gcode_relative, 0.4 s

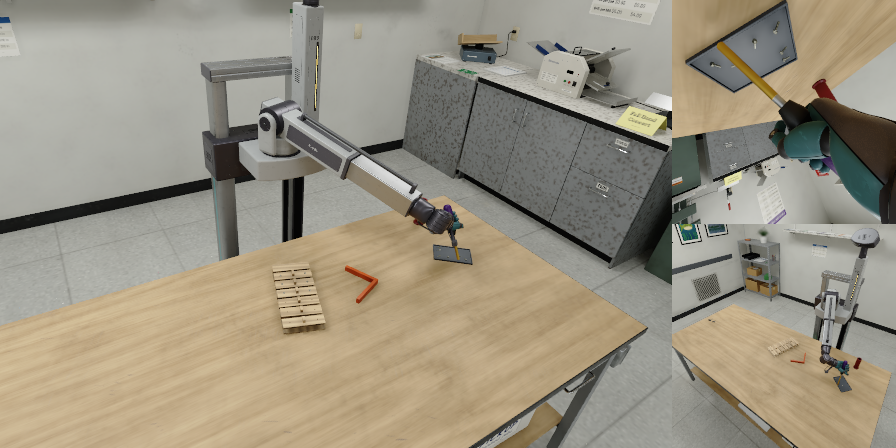R 633 481 906, 5 100 -2, -75 3 -66, 0, tips 36 66 101, 19 31 73, 5 29 74, -8 26 68, -20 28 67. Base. Camera 1591 -749 1815, -69 47 -55, 53 85 6

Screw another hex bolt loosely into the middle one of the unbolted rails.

G91 G1 X-32.0 Y-29.7 Z-10.8 A-1.5 B-16.0 C16.1 S0.0
M100 (ring) 0.6 -1.5 -0.1
